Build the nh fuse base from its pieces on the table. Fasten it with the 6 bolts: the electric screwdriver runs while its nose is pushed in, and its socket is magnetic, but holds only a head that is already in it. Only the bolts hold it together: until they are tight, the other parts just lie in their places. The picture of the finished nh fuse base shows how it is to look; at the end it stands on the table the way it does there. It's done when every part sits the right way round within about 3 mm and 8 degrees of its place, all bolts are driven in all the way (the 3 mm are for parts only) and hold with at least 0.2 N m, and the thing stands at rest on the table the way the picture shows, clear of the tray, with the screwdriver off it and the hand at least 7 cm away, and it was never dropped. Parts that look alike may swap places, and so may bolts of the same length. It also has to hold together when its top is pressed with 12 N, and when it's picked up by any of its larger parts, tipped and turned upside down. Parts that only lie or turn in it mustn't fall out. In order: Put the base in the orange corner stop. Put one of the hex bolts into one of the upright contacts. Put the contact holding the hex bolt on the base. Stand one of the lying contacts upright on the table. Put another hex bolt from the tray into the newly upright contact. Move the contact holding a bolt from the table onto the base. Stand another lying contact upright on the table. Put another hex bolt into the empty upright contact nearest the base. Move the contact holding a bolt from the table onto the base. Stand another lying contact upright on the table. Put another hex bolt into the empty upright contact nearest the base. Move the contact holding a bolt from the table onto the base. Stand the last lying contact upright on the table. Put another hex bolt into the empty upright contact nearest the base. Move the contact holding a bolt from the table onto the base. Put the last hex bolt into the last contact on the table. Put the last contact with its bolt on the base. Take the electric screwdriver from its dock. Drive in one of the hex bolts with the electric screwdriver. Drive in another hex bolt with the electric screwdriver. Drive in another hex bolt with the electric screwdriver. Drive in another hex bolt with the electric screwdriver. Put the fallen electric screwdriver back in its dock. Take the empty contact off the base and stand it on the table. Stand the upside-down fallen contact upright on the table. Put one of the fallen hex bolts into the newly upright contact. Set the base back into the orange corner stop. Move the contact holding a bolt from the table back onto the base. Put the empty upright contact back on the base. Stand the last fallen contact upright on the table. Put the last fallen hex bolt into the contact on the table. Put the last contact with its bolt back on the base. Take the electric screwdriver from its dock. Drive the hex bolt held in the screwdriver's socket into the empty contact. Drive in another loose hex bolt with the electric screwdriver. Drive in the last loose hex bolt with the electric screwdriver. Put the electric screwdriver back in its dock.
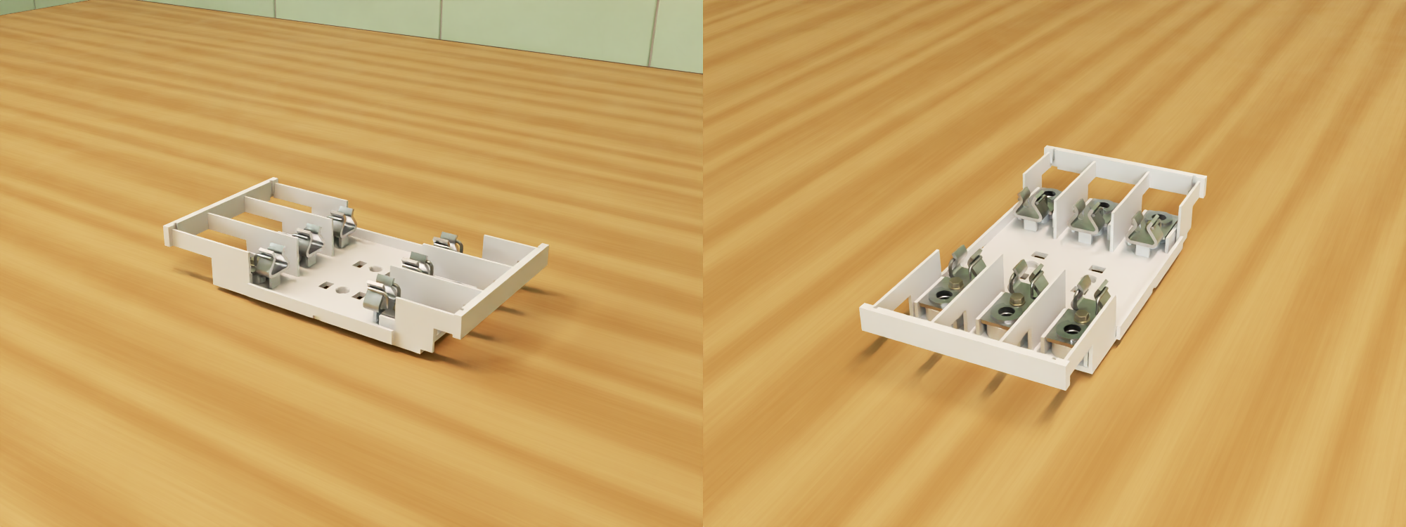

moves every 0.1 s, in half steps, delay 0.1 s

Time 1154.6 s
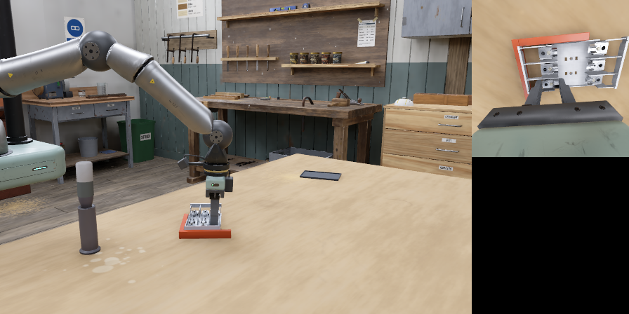C513 R487602512496600498497502600033e416491519

hold
hold
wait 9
R498500502
hold
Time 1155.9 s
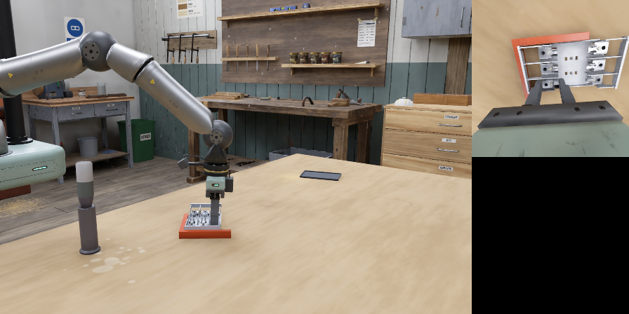C513 R487602512496600498497502600033e416491519

hold
hold
hold
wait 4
B500502498
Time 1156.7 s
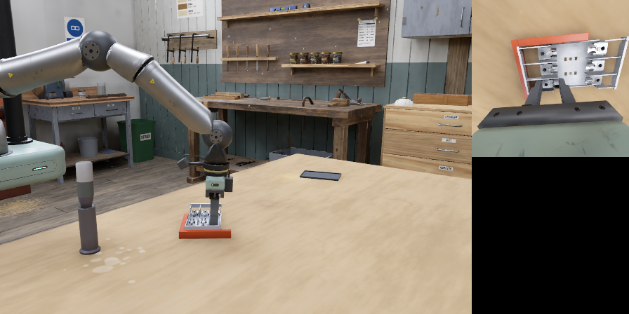C513 R486602512496600498497502600033e415491519

hold
hold
hold
hold
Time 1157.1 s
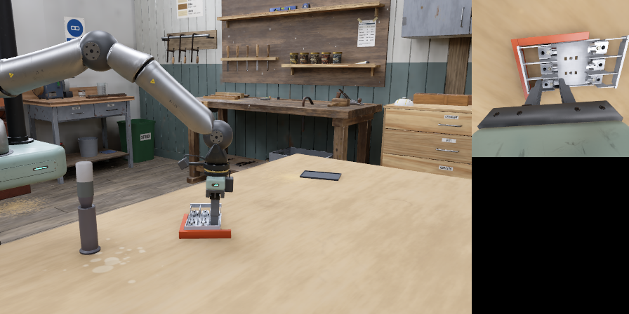C513 R487602512496600498497502600033e416491519

hold
hold
hold
hold
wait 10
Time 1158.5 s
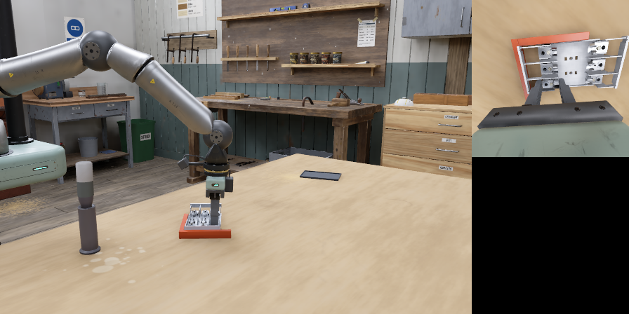C513 R487602512496600498497502600033e416491519

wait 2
R500504500
R500510500
R500512500
hold
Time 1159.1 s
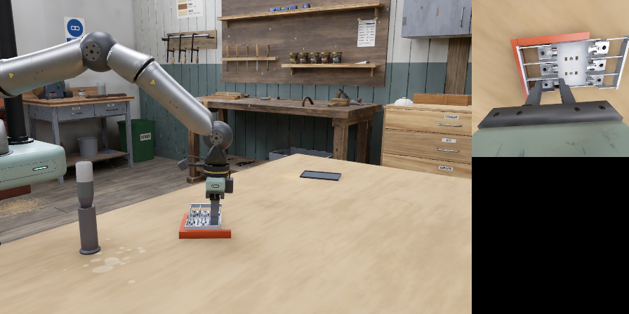C513 R487603512496600498497502600033e416492519

R500500500500500500508
hold
hold
hold
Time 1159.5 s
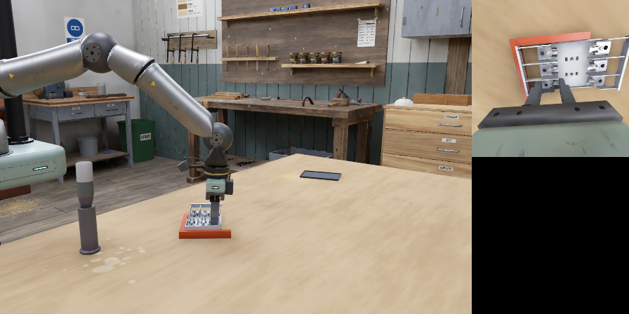C513 R487604512496600498497502600034e416492519

hold
hold
hold
hold
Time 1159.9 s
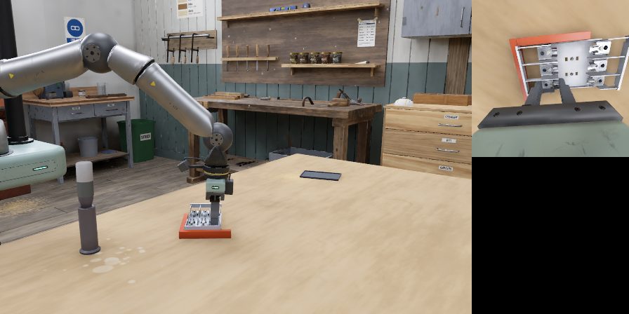C513 R487604512496600498497502600034e416492519

hold
hold
hold
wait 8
R500500500500500500514
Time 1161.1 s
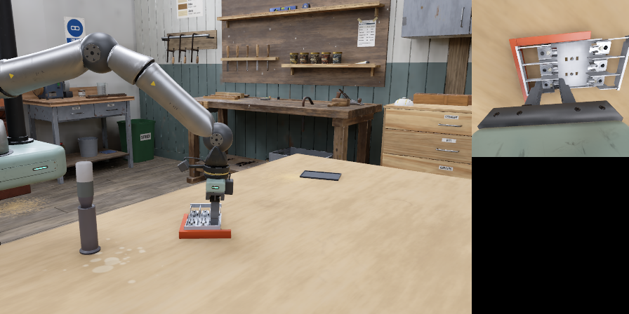C513 R487604512496600498497502600034e416492519

R500500500500500500505
R500500500500500500497
hold
R500500500500500500497
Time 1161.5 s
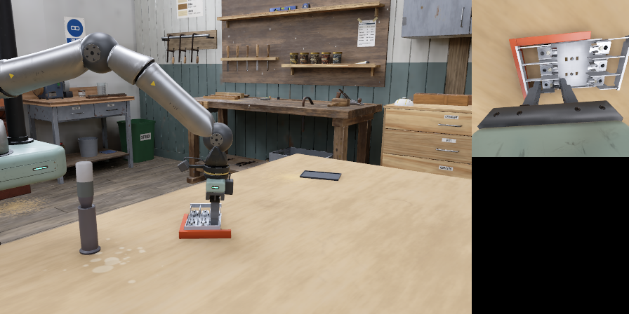C513 R487604512496600498497502600042e416492519

hold
hold
hold
hold
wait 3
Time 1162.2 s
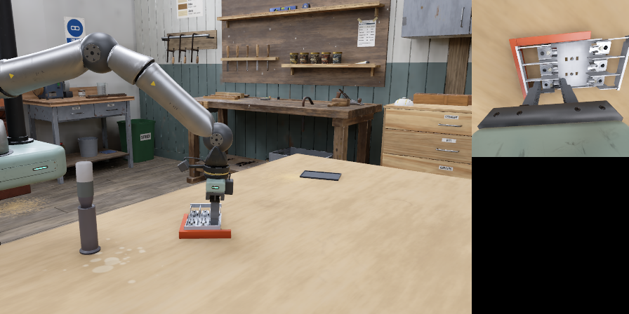C513 R487604512496600498497502600039e416492519

hold
hold
hold
hold
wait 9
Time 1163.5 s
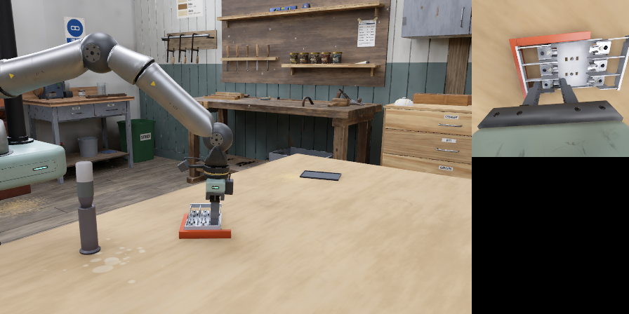C513 R487604512496600498497502600039e416492519

hold
hold
hold
hold
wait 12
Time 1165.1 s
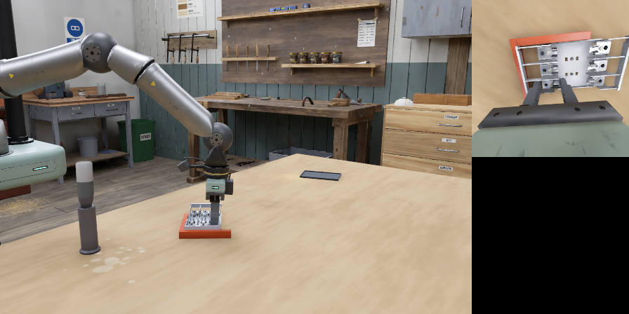C513 R487604512496600498497502600039e416492519

hold
hold
hold
hold
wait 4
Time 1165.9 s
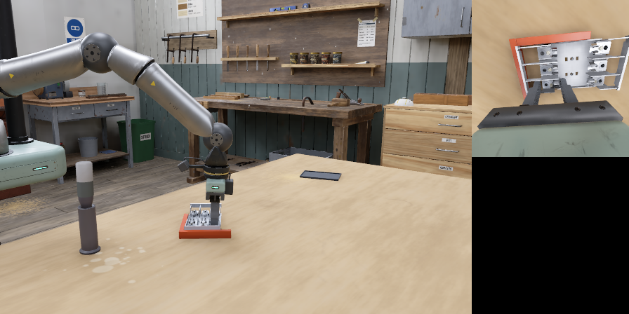C513 R487604512496600498497502600039e416492519

hold
hold
hold
hold
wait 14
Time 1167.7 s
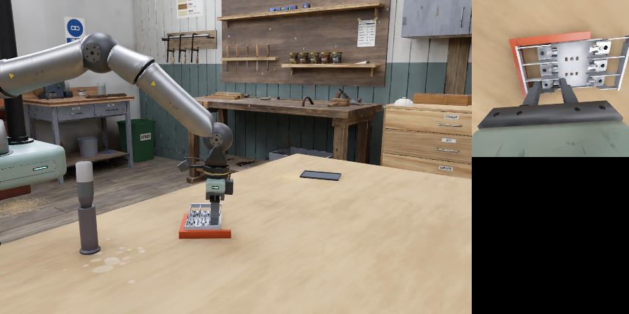C513 R487604512496600498497502600039e416492519

hold
hold
hold
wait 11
R500486498
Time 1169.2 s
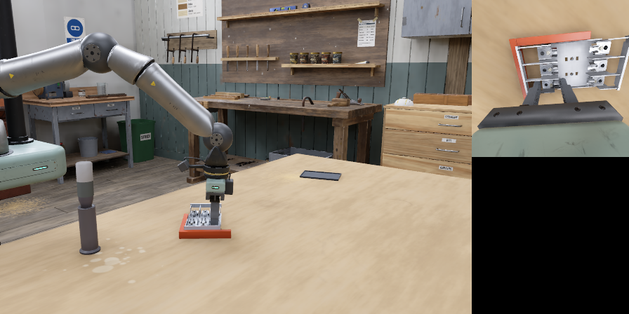C513 R487604512496600498497502600039e416492519

R500462498500500500519
R490440494
R473426487
R453430478
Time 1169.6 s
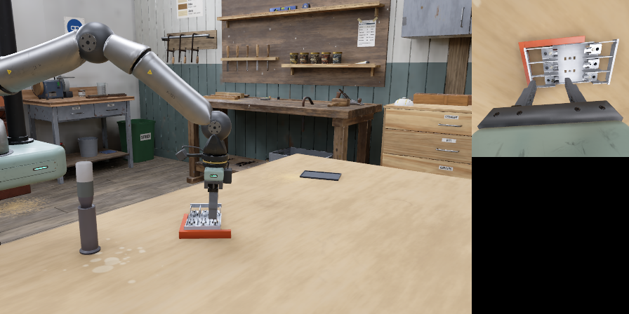C513 R484592510496600498498502600058e412482518

R435444471500500500500
R424450465502500498500
R420446464
R418444466
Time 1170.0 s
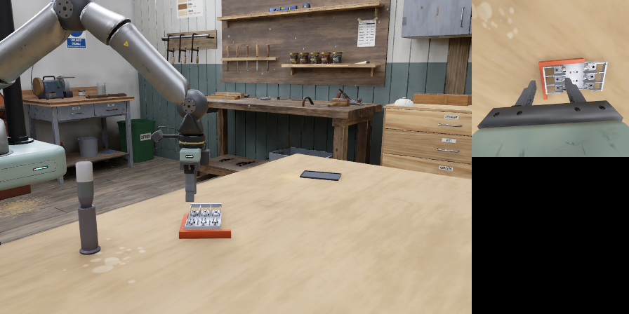C513 R470581504498600498498502600058e404467515

R418446466500500500500
R420448464
R420450462502500500500
R420450462
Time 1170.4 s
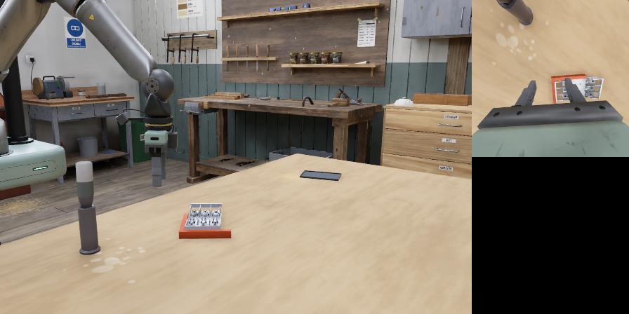C513 R452569496498600499497501600058e390451511

R420450462500500500500
R420450466500500500500
R420452468
R422454468502500500500
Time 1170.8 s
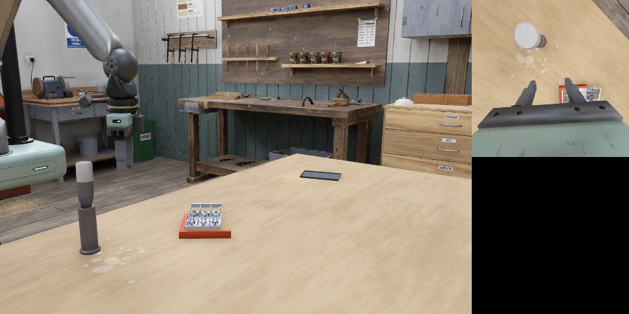C513 R434558488499600499497501600058e373439509

R425452469
R435458473500500500500
R449468480500500500500
R467486487
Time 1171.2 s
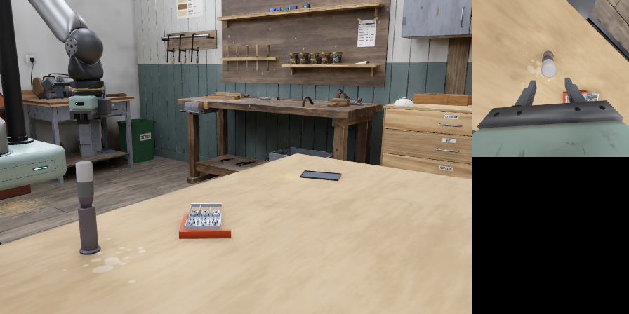C513 R418548481500600500497500600058e358431511

R484504493
R494514496
R498514496
R500508498
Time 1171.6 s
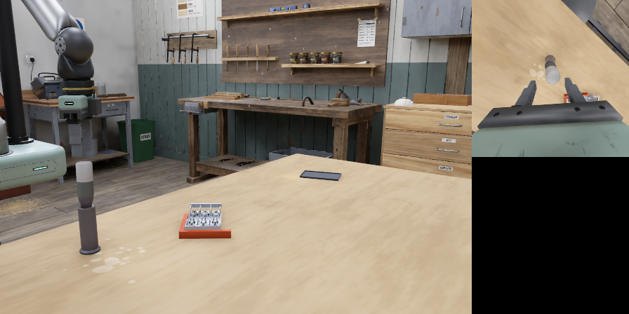C513 R415549480500600500497500600058e355430511

R502504500
hold
hold
R500500500
hold
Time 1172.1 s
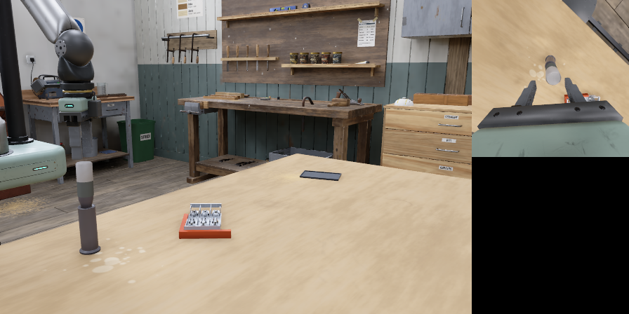C513 R415550480500600500497500600058e356431511

hold
hold
hold
hold
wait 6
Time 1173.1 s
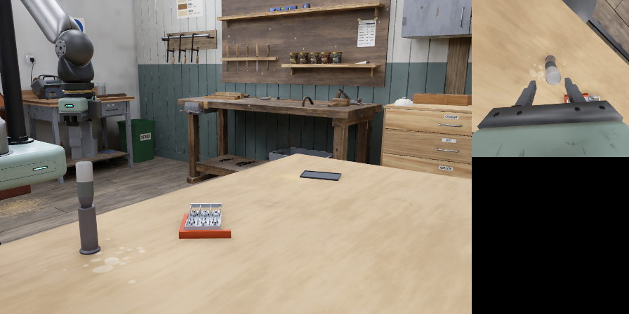C513 R415550480500600500497500600058e356431511

hold
hold
hold
hold
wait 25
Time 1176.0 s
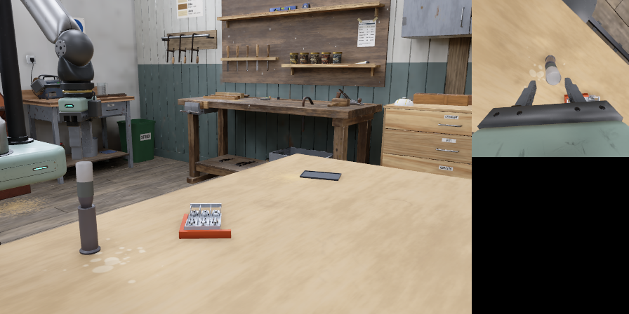C513 R415550480500600500497500600058e356431511

hold
hold
hold
hold
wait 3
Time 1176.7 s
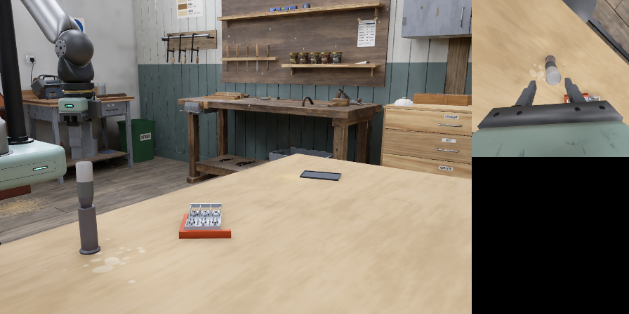C513 R415550480500600500497500600058e356431511

hold
hold
hold
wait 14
R500512500
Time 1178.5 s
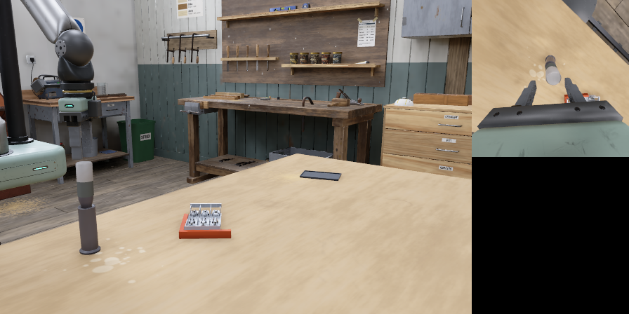C513 R415550480500600500497500600058e356431511

R500540496494500502500
R498574496490500502500e541522474
R498588504492500500500
R498574508496500498500e539526470
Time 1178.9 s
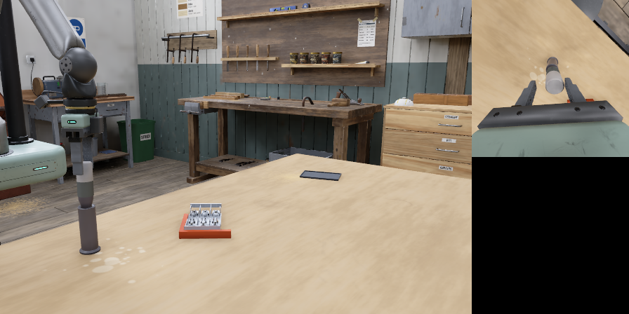C513 R415561479499600496497504600058e361433508

R500540508
R500512502
hold
hold
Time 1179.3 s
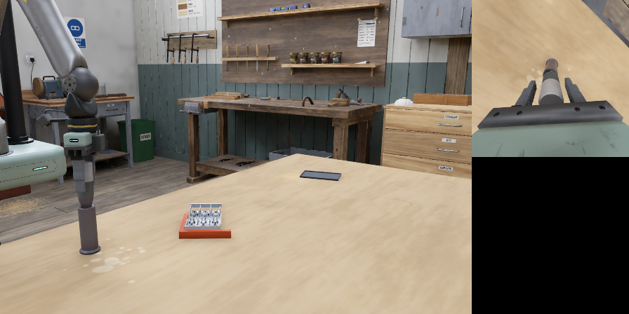C513 R415569480500600494497506600058e366437504

R500500500
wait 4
R500500500500500500460
R500500500500500500460
R500500500500500500460
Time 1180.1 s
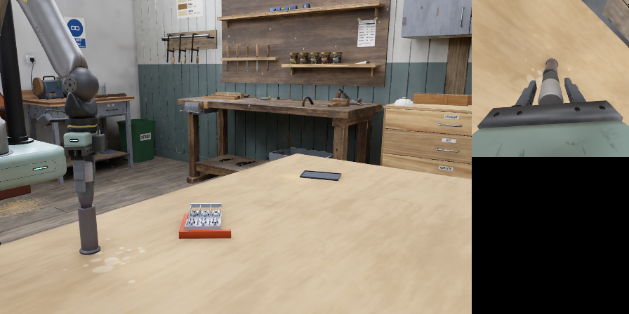C513 R415569480500600494497506600044e366437504

R500500500500500500490
R500500500500500500490
R500500500500500500490
hold
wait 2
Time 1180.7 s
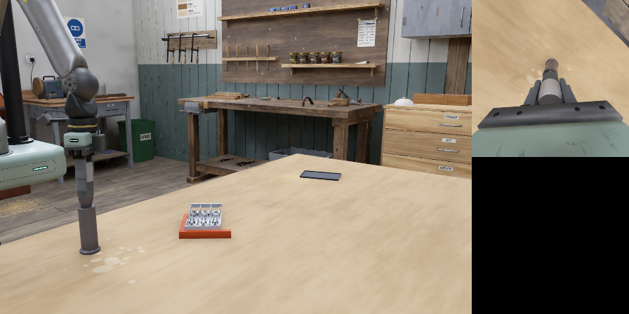C513 R415569481500600494497506600036e366437504

hold
hold
hold
hold
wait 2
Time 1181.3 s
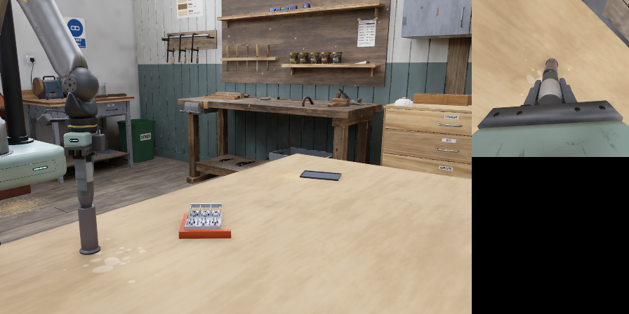C513 R415569481500600494497506600036e366437504

hold
R500490500
R500472502
R500454504
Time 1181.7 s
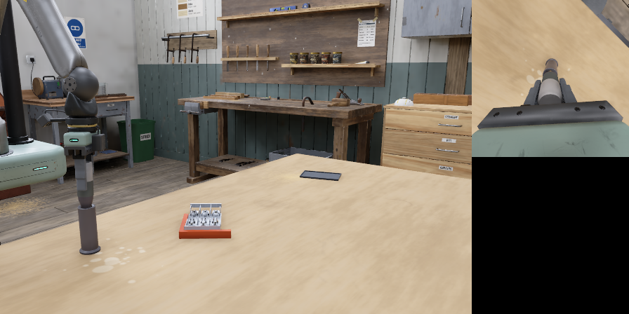C513 R415568481499600494497506600036e366437504

R502442506
R502440504
R502444502
R502446502
